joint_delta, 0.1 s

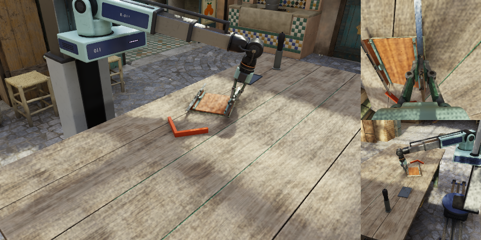R joints -26 79 139 139 0 -94 94, 644 294 48, -24 -11 -96, 89 37 -27, 11. Torso joints 680. Base. Camera 1292 -750 610, -60 63 -50, 73 68 0

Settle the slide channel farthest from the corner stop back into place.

R500500500500500500500489 B500500500
